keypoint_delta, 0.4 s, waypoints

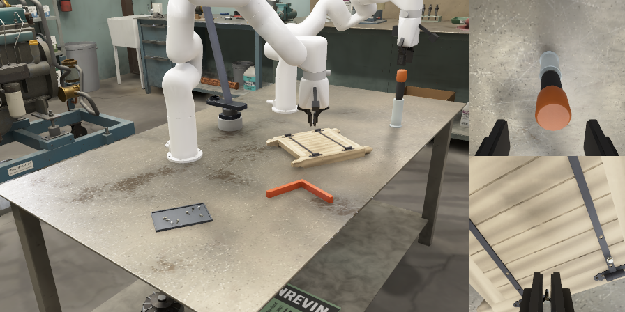R 260 486 1448, 2 100 7, -100 1 9, 6. L 637 325 1650, 0 100 0, -64 0 -77, 62. Camera 596, -1 39 92, 100 3 0

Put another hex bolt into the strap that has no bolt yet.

R539515547495501502504501501 L500500500
